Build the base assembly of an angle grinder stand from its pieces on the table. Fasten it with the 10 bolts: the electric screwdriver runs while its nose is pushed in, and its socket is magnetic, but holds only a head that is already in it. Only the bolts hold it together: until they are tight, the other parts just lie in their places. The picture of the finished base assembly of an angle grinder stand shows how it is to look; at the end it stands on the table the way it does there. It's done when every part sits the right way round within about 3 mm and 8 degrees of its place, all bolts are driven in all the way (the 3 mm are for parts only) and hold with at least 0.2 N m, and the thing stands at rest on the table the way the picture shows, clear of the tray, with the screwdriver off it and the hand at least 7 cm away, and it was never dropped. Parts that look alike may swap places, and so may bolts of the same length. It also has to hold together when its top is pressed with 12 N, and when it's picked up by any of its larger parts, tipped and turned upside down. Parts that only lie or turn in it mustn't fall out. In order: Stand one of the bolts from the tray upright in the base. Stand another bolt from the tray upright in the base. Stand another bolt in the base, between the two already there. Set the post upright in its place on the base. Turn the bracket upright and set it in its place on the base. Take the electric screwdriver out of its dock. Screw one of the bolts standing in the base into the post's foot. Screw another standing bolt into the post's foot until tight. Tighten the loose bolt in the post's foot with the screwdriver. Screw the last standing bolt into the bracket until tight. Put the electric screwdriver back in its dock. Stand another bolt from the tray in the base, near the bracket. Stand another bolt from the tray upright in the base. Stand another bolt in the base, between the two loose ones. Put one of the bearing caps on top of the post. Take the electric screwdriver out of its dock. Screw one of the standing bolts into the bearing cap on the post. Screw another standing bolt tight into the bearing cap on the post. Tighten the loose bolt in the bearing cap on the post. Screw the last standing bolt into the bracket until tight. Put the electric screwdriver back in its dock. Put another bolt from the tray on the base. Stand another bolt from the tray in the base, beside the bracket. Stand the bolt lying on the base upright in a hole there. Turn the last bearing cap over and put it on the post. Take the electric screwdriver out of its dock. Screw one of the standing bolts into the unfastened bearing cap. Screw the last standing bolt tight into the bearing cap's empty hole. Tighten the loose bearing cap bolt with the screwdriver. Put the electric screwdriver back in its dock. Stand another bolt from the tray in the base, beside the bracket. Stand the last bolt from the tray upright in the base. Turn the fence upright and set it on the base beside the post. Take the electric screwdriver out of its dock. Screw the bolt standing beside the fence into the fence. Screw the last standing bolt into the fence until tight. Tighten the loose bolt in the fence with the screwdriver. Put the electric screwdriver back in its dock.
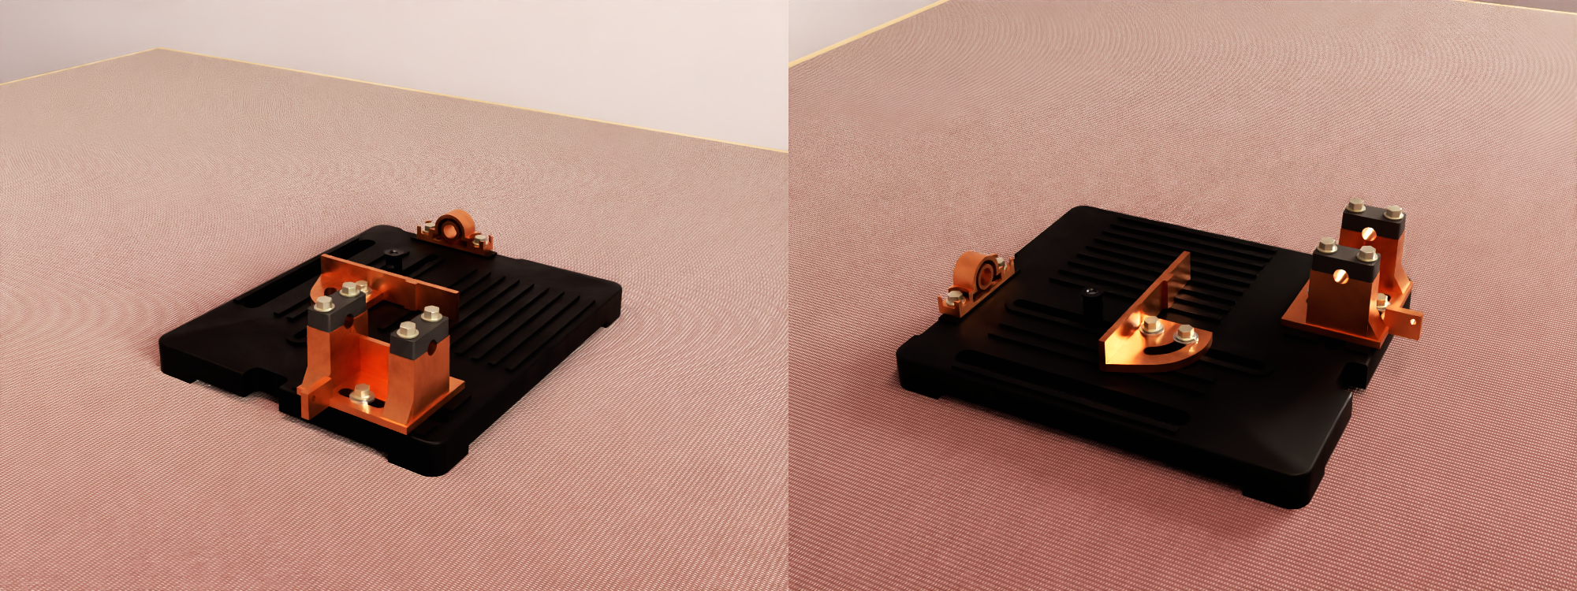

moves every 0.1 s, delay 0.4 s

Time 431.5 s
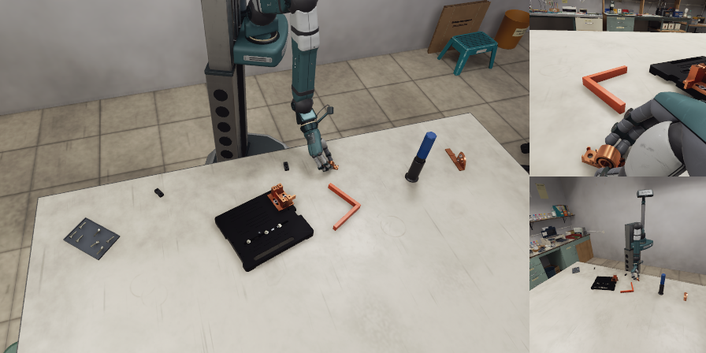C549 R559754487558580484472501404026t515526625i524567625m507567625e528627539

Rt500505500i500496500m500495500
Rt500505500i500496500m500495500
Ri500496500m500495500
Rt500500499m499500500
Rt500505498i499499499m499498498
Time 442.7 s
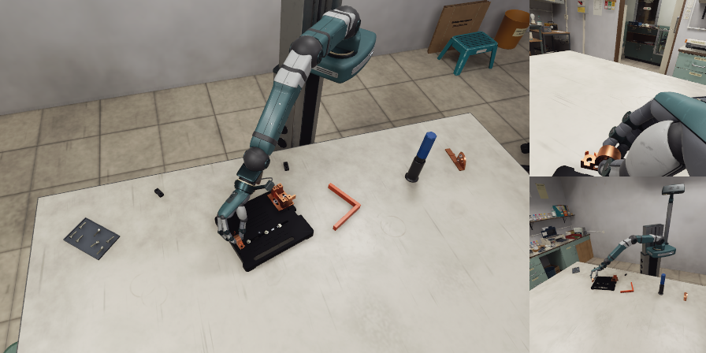C549 R479739399518581444410491457008t515536624i524559625m507559625e531655509

hold
Rt500509497i499496498
hold
R499500500
R498501501
R496505502
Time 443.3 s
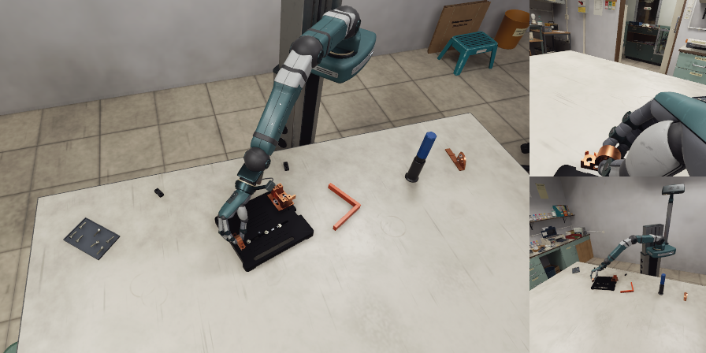C549 R480739399518581444410491457008t515536624i524559625m507559625e532655509

R496509502500501500500
R496511501
R497512501
R498510502
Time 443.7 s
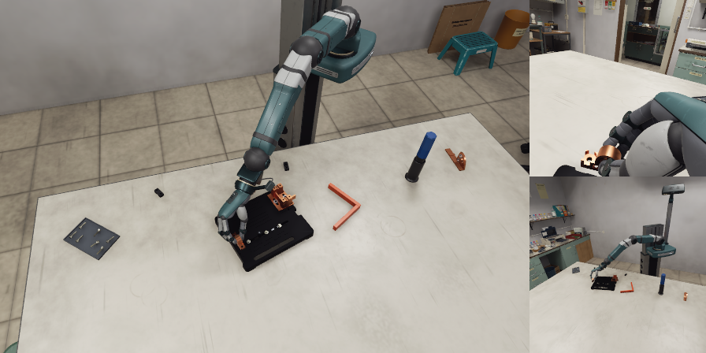C549 R479739399518581444410491457008t515536624i524559624m507559625e531656509

R499507502
R499504501
hold
hold
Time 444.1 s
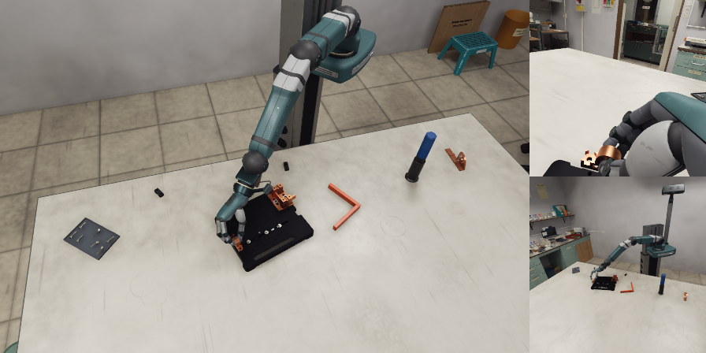C549 R477744400518581444410491458008t515536624i524559624m507559625e530659509

Ri500496499
hold
hold
hold
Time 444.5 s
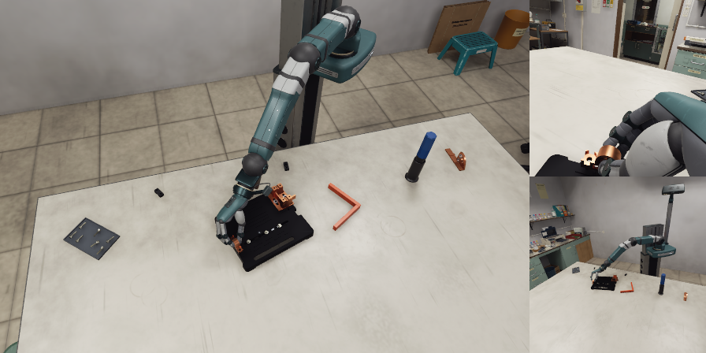C549 R477745400517581444410491458008t515536624i524559624m507559625e530660509

hold
Rm499494497
hold
hold
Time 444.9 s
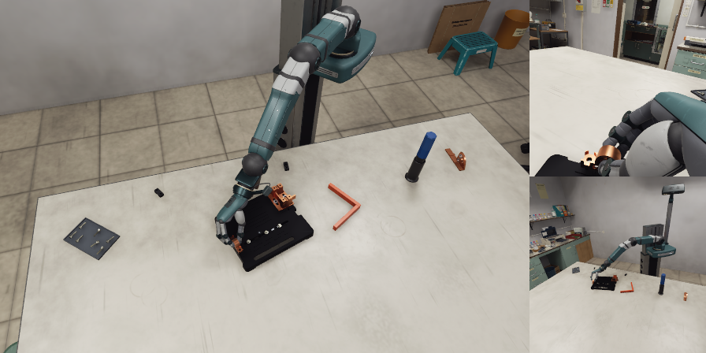C549 R477745400517581444410491458008t515536624i524559624m507559625e530660509

Rt501510497m499494498
hold
hold
hold
hold
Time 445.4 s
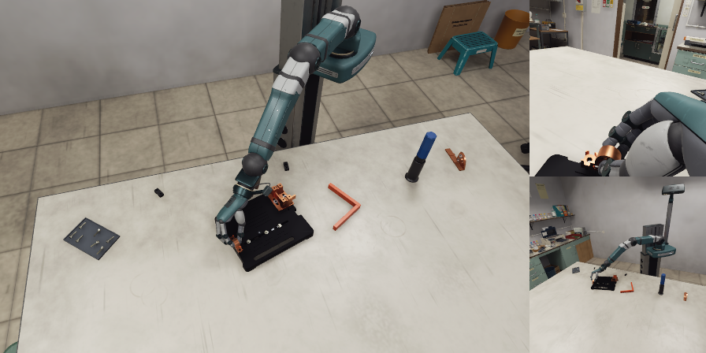C549 R477745400517581444410491458008t515536624i524559624m506559625e530660509

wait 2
Rt500510497
hold
R501502500499500500500
R501506500497501500500i499496499
R501509500497501500500
R501507499498501500500
R500504499
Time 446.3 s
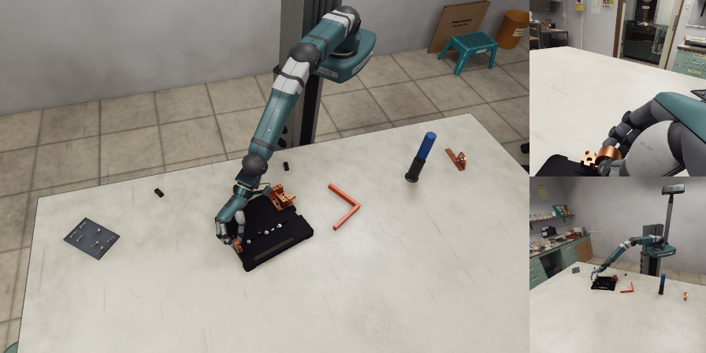C549 R477745400517581444410490458008t515536624i524559625m506559625e530660509

R500503499
hold
R501502500500500500500
R501502500t500509497
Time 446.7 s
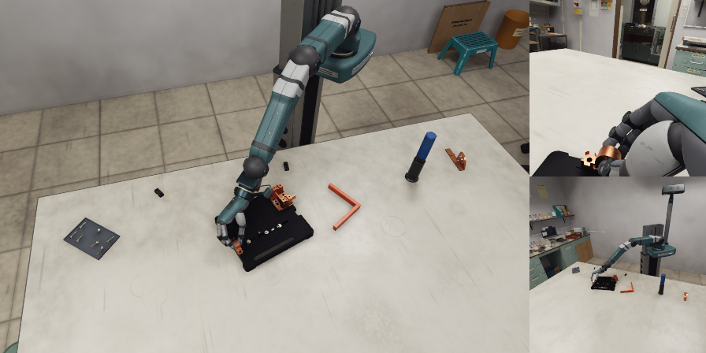C549 R478748400517579441409489460008t515536624i524559625m506559625e530663508

R502502500
hold
R501502501
hold
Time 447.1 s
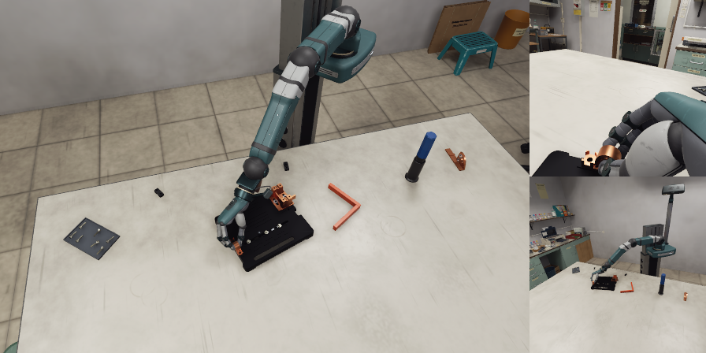C549 R477748400517579441409489460008t515536624i524559625m506559625e530663508

R500502501
hold
R499502500
R500502499
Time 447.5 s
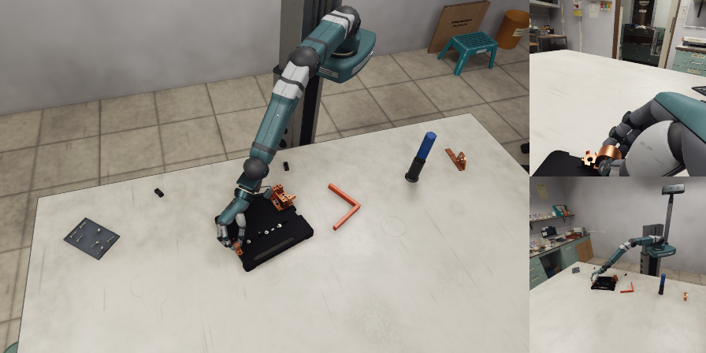C549 R478749400517579441409489460008t515536624i524559625m506559625e530663508

R501501499
Rm500494497
R501501501
hold
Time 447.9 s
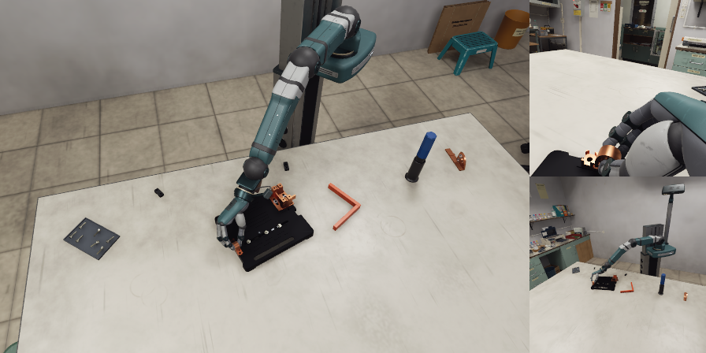C549 R477749399517579441409489460008t515536624i524559625m506559625e530664508

Rt501509497m500495498
hold
hold
Rt500508498
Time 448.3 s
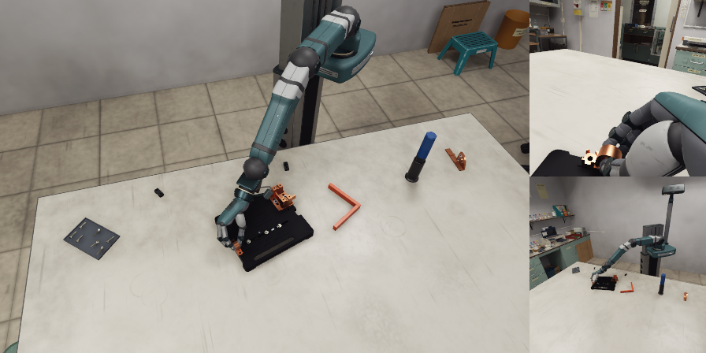C549 R478749399517579441409489460005t515538623i524558625m506558625e530664508

Rt500507498i499496499
hold
hold
hold
